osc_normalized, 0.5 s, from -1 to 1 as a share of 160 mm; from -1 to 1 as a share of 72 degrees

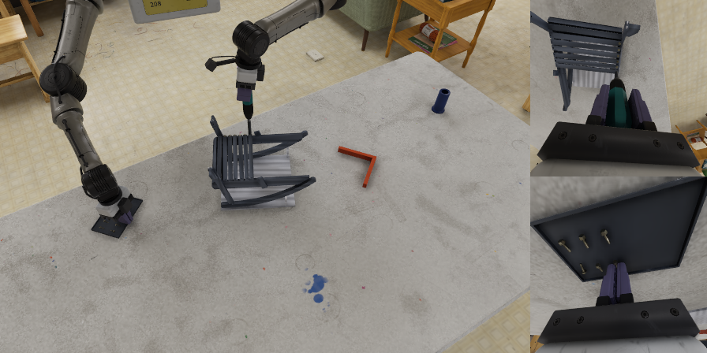R 660 -288 18, 9 12 -99, -82 58 0, 2. L 522 133 303, -5 -16 -99, -97 26 0, 30. Base. Camera 1458 -31 1064, -62 14 -77, 25 97 -2

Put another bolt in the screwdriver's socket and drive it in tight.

[-0.160, 0.055, 0.216, 0.033, 0.048, -0.099, 0.91, 0.002, 0.001, -0.034, 0.000, 0.000, 0.000, 1.00, 0.000, 0.000, 0.000]
